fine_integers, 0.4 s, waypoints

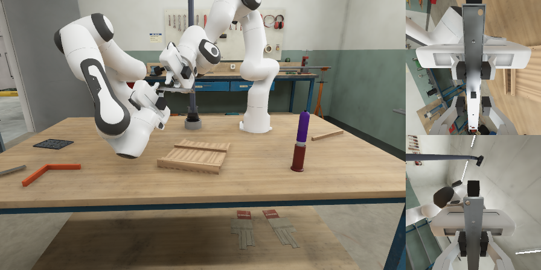R 434 -124 1052, -61 35 71, 61 -36 71, 18. L 445 -78 1066, 61 -36 -71, -61 35 -71, 24. Camera 1343 5 1186, -94 4 -33, 4 100 0
43359,-12370,105236,4741,-8123,-19761,1805,44458,-7794,106612,-12931,22484,-9338,2386

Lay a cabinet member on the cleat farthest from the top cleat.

43360,-12359,105262,4752,-8116,-19764,0,44516,-7786,106594,-12933,22487,-9346,0
